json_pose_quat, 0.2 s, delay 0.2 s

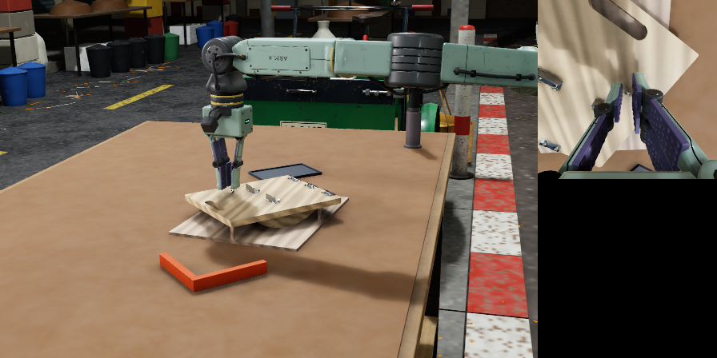R 853 176 72, 0 1 -100, 98 -18 0, 11. Base. Camera 386 1511 483, 27 -92 -28, -96 -27 -2
{"arm": {"position": [0.853, 0.176, 0.072], "rotation": [0.003, -0.767, -0.642, -0.001], "gripper": 0.011}, "base": [0.000, 0.000, 0.000]}

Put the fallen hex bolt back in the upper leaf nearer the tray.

{"arm": {"position": [0.853, 0.178, 0.059], "gripper": 0.012}}
